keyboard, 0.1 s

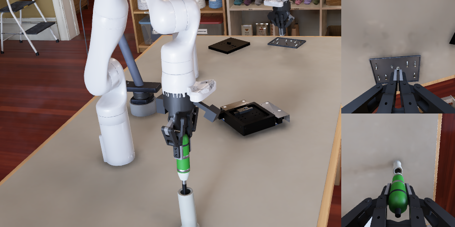R -44 612 1061, -6 100 -3, -50 -6 -86, 31. L 419 778 2304, 3 100 7, -74 -2 67, 2. Camera 851, -5 44 90, 99 12 0

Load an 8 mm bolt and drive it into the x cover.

R> r13 x31 L> a9 r2 s20 k1 e1 j3 x2
